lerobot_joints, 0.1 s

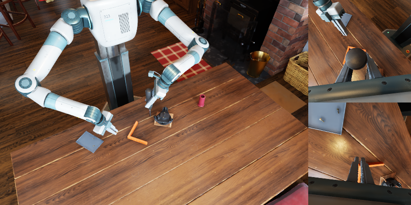R joints 59 55 -89 102 84 -56 8, 521 -256 78, -4 36 -93, -56 76 32, 8. L joints 66 22 -71 94 91 -82 -53, 551 -37 250, -24 -43 -87, -87 50 0, 37. Torso joints 833. Base. Camera 1318 -409 1220, -58 31 -75, 49 87 -2
{"right_j1.pos": 58.8, "right_j2.pos": 54.8, "right_j3.pos": -88.6, "right_j4.pos": 102.0, "right_j5.pos": 83.9, "right_j6.pos": -56.4, "right_j7.pos": 8.0, "right_grip.pos": 6, "left_j1.pos": 65.7, "left_j2.pos": 21.7, "left_j3.pos": -70.9, "left_j4.pos": 94.0, "left_j5.pos": 91.2, "left_j6.pos": -82.1, "left_j7.pos": -53.0, "left_grip.pos": 29, "t1.pos": 832.5, "forward.pos": 0.0, "left.pos": 0.0, "turn_left.pos": 0.0}

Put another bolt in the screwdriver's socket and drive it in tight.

{"right_j1.pos": 60.7, "right_j2.pos": 56.7, "right_j3.pos": -92.6, "right_j4.pos": 102.6, "right_j5.pos": 77.7, "right_j6.pos": -58.9, "right_j7.pos": -10.3, "right_grip.pos": 7, "left_j1.pos": 65.6, "left_j2.pos": 21.7, "left_j3.pos": -71.0, "left_j4.pos": 93.9, "left_j5.pos": 91.1, "left_j6.pos": -82.0, "left_j7.pos": -53.1, "left_grip.pos": 0, "t1.pos": 835.0, "forward.pos": 0.0, "left.pos": -0.1, "turn_left.pos": 0.0}
